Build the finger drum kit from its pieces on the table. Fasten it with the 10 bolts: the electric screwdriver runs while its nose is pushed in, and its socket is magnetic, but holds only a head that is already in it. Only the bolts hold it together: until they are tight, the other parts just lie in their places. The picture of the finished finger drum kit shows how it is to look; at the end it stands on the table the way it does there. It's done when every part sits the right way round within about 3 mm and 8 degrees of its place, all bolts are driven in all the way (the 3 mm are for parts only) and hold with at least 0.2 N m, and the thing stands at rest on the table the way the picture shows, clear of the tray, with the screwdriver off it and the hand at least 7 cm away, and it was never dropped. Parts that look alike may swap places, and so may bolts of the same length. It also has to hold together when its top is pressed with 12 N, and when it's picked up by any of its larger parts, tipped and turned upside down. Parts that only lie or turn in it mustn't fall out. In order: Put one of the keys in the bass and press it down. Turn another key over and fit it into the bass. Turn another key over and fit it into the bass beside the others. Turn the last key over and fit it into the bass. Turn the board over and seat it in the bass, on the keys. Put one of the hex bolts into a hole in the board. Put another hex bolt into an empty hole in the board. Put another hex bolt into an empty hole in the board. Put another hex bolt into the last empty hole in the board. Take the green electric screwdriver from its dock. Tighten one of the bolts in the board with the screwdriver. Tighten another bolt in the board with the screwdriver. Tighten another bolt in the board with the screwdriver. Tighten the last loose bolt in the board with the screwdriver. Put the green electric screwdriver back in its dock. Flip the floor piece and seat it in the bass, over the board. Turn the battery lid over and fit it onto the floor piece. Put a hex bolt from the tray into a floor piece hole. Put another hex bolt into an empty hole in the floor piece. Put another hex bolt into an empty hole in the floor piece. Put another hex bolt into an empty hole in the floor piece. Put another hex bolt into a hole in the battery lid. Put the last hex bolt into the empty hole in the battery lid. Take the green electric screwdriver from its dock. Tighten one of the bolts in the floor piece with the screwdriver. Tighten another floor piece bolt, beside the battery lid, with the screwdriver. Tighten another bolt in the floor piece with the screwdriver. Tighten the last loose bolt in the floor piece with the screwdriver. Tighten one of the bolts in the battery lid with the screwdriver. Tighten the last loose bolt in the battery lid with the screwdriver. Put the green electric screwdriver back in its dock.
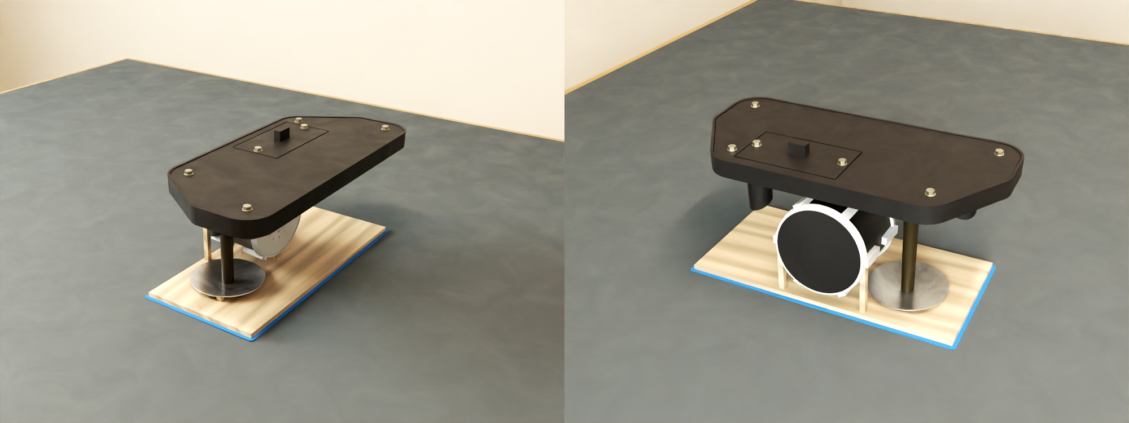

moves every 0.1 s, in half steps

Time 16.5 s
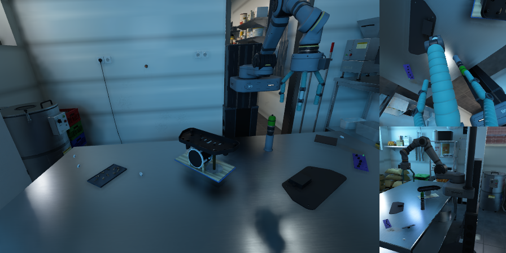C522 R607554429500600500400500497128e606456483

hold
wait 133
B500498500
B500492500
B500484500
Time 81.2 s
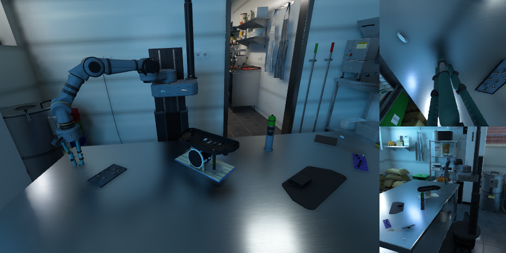C522 R349624455500600501583499556025e382509481

hold
hold
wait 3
R500500500500500500489
hold
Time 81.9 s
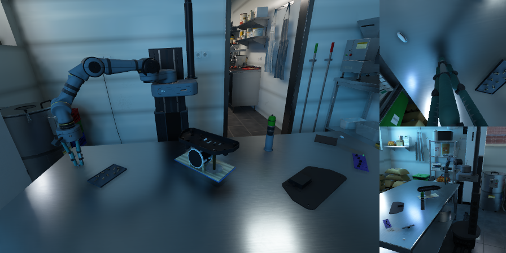C522 R349624455500600501583499556020e382509481

R500498500
hold
hold
R500500500500500500493
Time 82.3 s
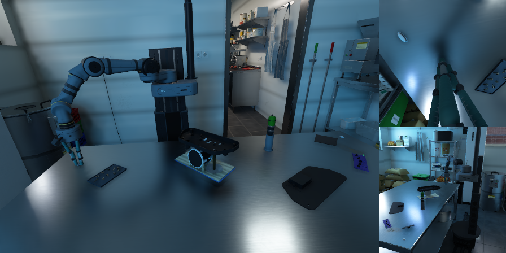C522 R349623455500600501583499556015e382509481

hold
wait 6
R500498500
R508482498
R520468498500496500500
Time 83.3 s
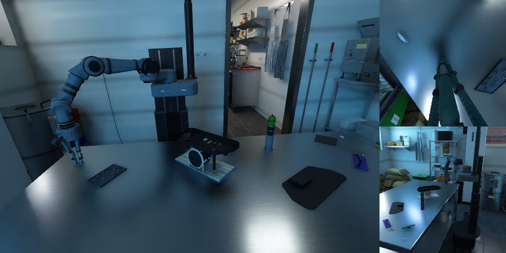C522 R350622455500600501583499556015e383507481

R546462497500488500500
R573464496500480500500
R586466493502474500500
R595470494502472498500
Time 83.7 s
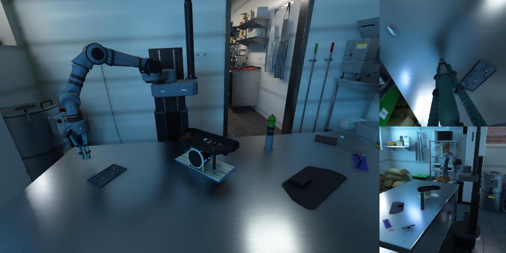C522 R363614454499600500574501567015e391493478

R597472493502470498500
R597474493502468500500
R598474493502466500500
R599474495502466498500
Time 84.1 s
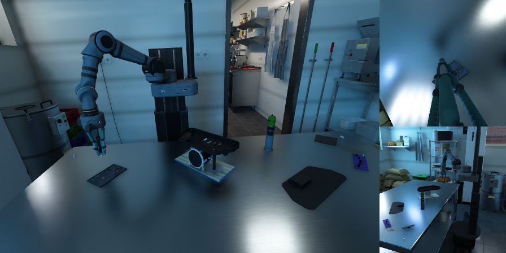C522 R385608453499600500556501583015e405482474

R599474495502464498500
R597476495502462498500
R597476495502462498500
R598474493502460498500
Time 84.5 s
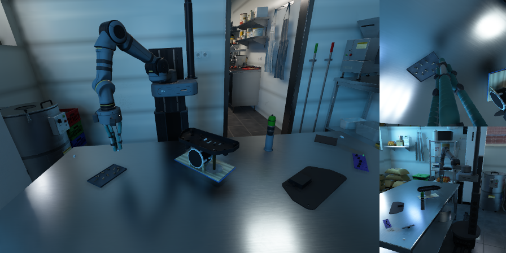C522 R406602452500600500530500595015e420474471

R597474493500460500500
R597476495500460500500
R597476495502458500500
R597476493502458498500
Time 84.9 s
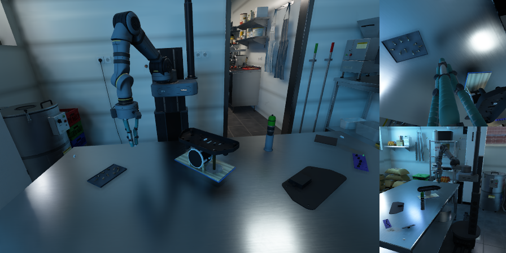C522 R427596451499600500499500600015e437467470

R597474493502458498500
R597474495502460498500
R597474495500460500500
R597474493500458500500
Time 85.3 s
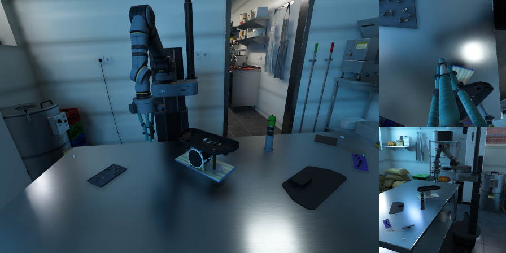C522 R449591449499600500468500595015e454462471

R598474493500458498500
R597476493502460498500
R597476493502460500500
R596474492500460500500
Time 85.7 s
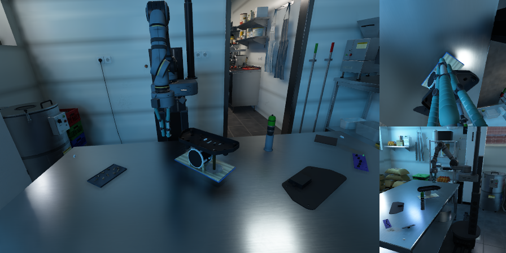C522 R470585448499600500440499580015e470459475

R599476495500462498500
R599476495500464498500
R597478493500464500500
R596480492500466500500
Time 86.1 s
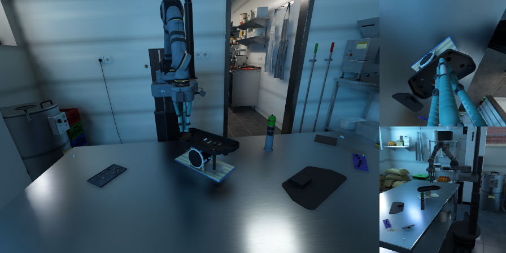C522 R492580447499600500420499559015e484457479

R598482493500466498500
R598488493500468498500
R597500493500470498500
R586514493500474500500
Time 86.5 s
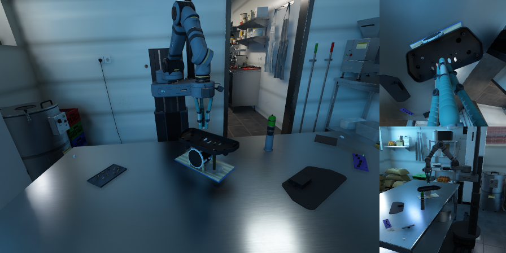C522 R513577445499600500407499538015e497460481

R560534496500478500500
R535550499500482498500
R514548497499490496500
R502538498500496498500
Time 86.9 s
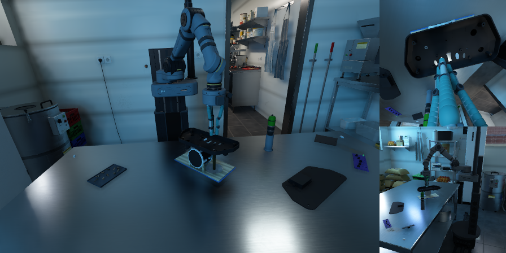C522 R523586445499600500403499525015e504467477

R498520500
hold
hold
R500500500
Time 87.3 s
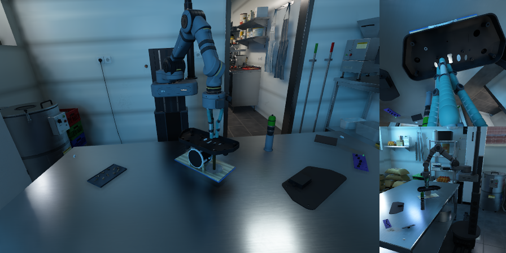C522 R523589445499600500403499525015e505468476

hold
hold
hold
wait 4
R500504500
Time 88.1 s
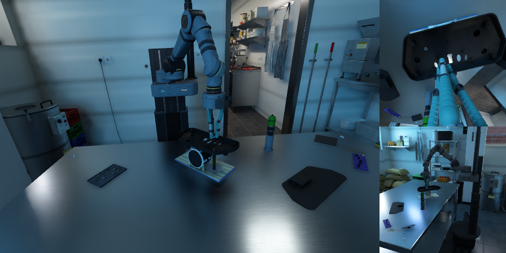C522 R523589445499600500403499525015e505468476

R500508500
R500510500500502500500
R502510498
R502510500
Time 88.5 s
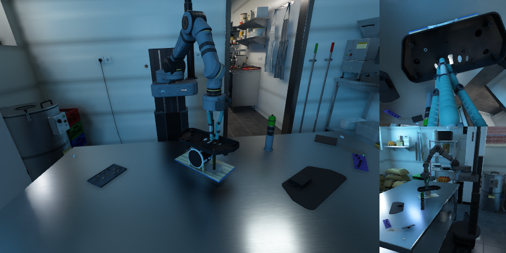C522 R523591444499600500403499526015e506469475

R500510500500502500500
R500510500
R500510500
R500510500
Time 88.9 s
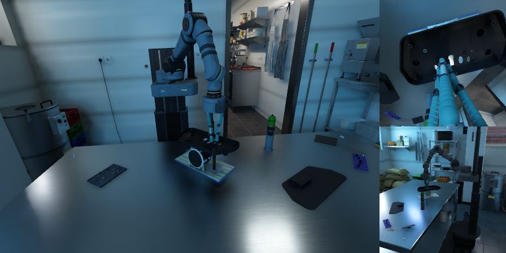C522 R523594444499600500404499527015e506471474

R500510500
R498508500
R498508502500502500500
R500510500
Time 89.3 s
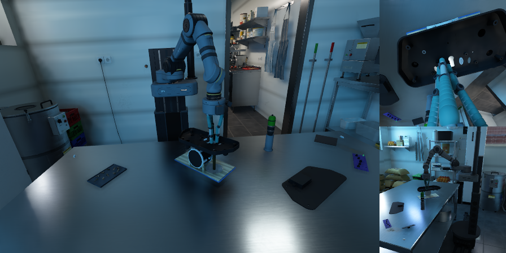C522 R522596445499600500404499528015e507472473

R502510500
R500508500
R500508500
R500500500
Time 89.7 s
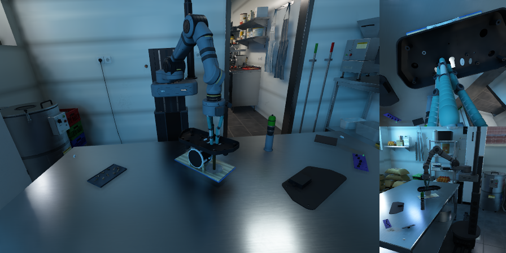C522 R523597445499600500404499527015e507473472

hold
hold
hold
hold
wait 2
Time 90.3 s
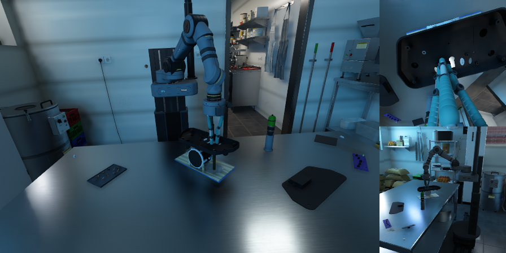C522 R523597445499600500404499527015e507473472

R500500500500500500514
R500498500500500500505
hold
hold
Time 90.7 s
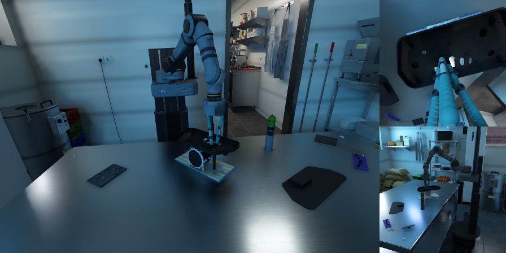C522 R523596445499600500404499527020e507473472

hold
R500498500
R500492500
R500486500
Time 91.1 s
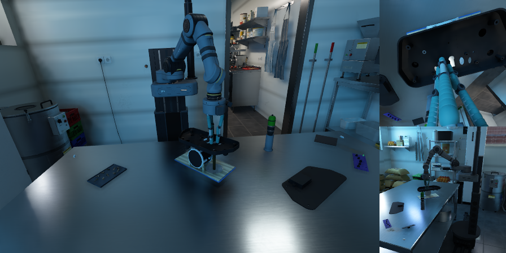C522 R523595445499600500404499527020e507472473

R500484500500500500506
R500486500
R500490500
hold
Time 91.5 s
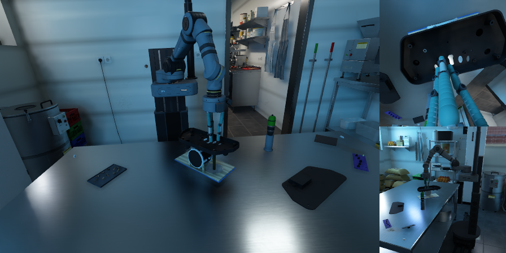C522 R523592445499600500404499527026e506471474

hold
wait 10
R498500500500498500482
R498502502500486500500
R501504506500472500500
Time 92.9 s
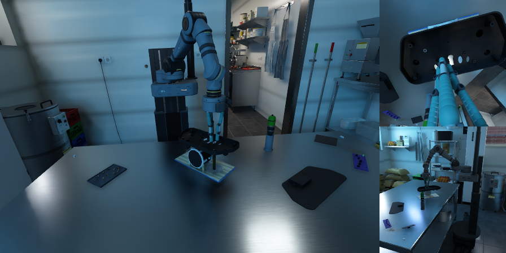C522 R523593445499600500403499523014e506470474

R501504506500464500500
R501504506500464498500
R499504506500464498500
R499504506500464500500
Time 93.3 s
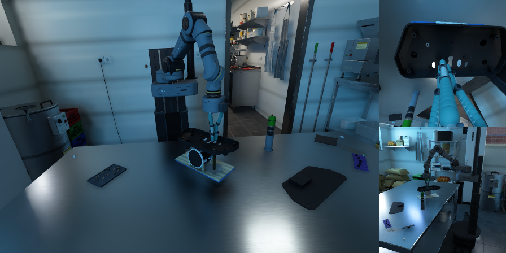C522 R523594446500600500400500496006e506470474

R499504506500464500500
R499504506500466500500
R498506502500478500500
R500508500
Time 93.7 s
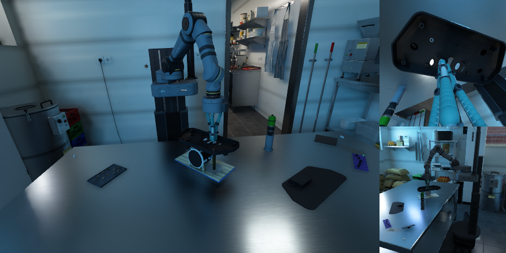C522 R522595447500600500404500473007e506471474

R502510500
R500510500
R500510500
R500510500
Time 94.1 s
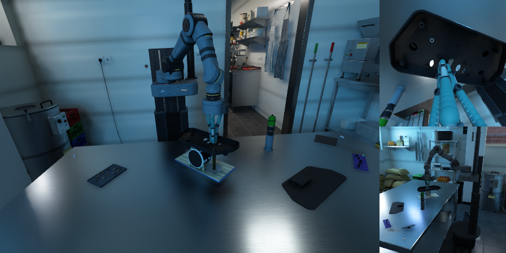C522 R523597447500600500404500472007e506472473

R500512500
R500500500
hold
hold
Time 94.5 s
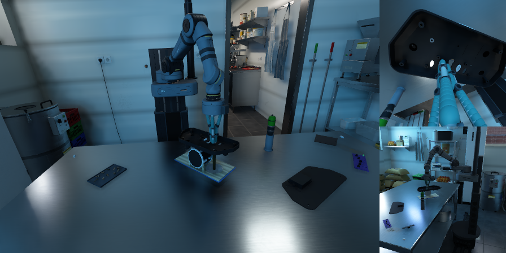C522 R523597447500600500404500473006e506472473

hold
hold
hold
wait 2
R500506498
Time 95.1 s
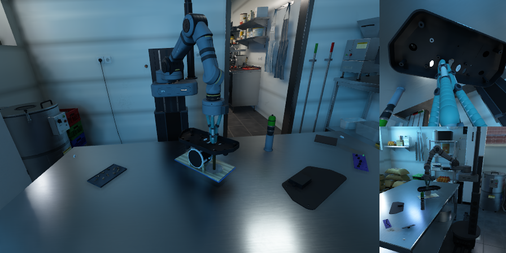C522 R523597447500600500404500473007e507472473

R500512498
R500516498
R500520498
hold
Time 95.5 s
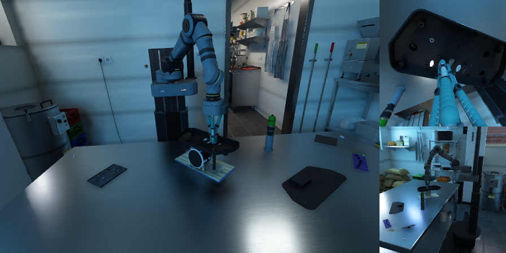C522 R523597447501600499404500472006e507473473

R500522498
R500524498
hold
hold
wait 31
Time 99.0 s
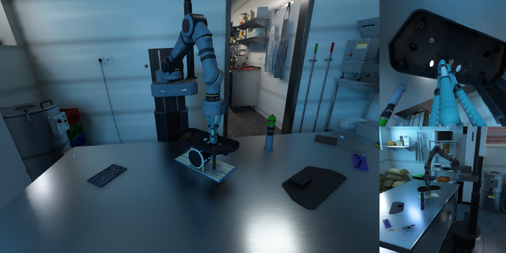C522 R523597447501600499404500472006e506473473

hold
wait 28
R500516498
R500490498502502502500
R500458498502504502500
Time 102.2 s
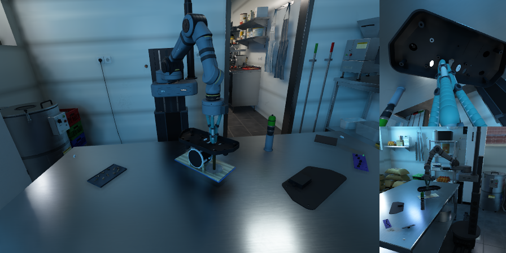C522 R523596447500600500404500473007e506472473

R492426500500506502500
R478420504500510500540
R449436508500514500540
R422456509502514502540
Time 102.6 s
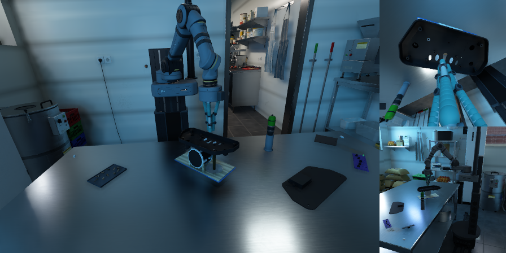C522 R517581448500600499402500480013e498461480

R407478514502516502537
R399494517500516500500
R399506517500516500500
R401514515502518502500
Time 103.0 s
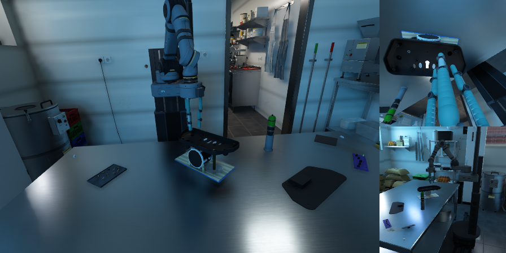C522 R496578451501600499400501492049e484455482

R401518513502520502500
R401518513500518502500
R403518515500518502500
R403520517500520500500
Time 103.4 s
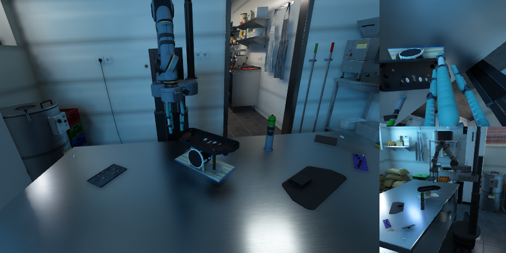C522 R475582454500600500400500506050e471455480

R401522515500520500500
R401522515500520502500
R401520517500520502500
R403518517500520500500
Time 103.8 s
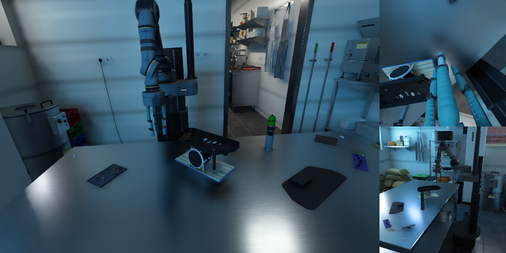C522 R453587457500600500402500521050e454457477

R403520515500522500500
R401520513500522502500
R400520511500520502500
R401518513500520502500
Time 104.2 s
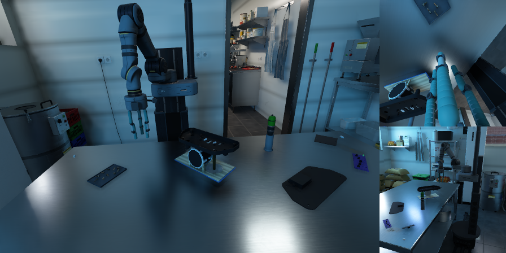C522 R431591461500600500407500537050e436460476

R403518515500520500500
R403518515500520500500
R399520516500522502500
R401520515500520502500
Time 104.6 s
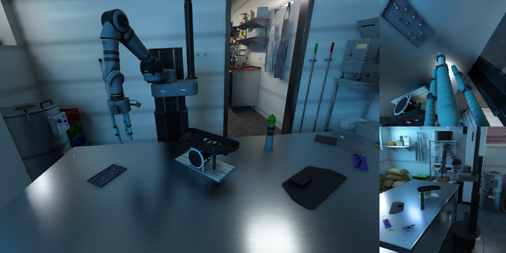C522 R410595464501600500414500551050e418465478

R401518515500520502500
R401518515498520502500
R401520513498520502500
R403520513500520500500
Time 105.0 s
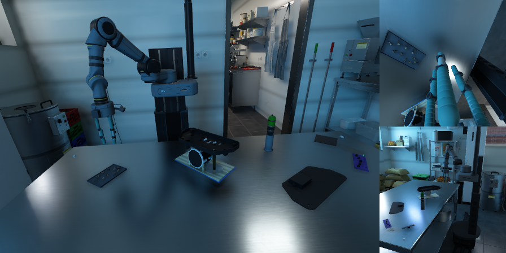C522 R388600467500600500423500564050e402471483

R403520513500518500500
R401520513498518502500
R403520513498518502500
R403520513500516502500
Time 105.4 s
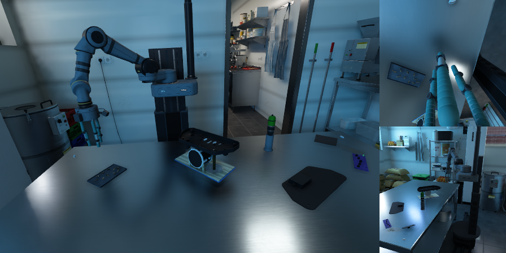C522 R366604470501600500432500574050e388479488

R403520513500516502500
R403522513498516502500
R405522514498514502500
R411522515498512502500
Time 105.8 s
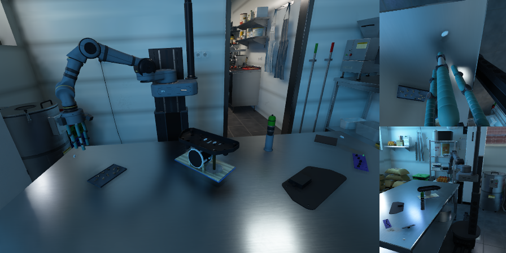C522 R345609473501600500442500581050e376490493

R421522511498510502500
R436524508500508502500
R458526504
R480526502498502502500
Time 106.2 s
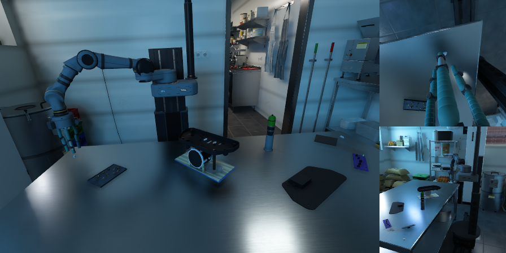C522 R331614475501600501447500585050e369502497

R492516500
hold
hold
hold
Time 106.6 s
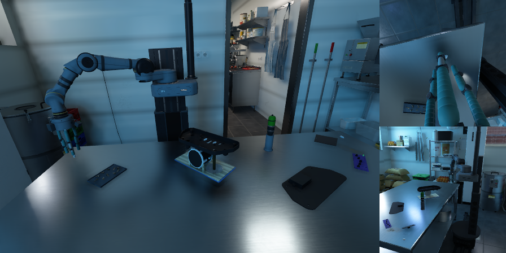C522 R330616475500600500447500585050e369503497

hold
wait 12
R500500500500500500472
R500504500500504500500
R498510500500506500500
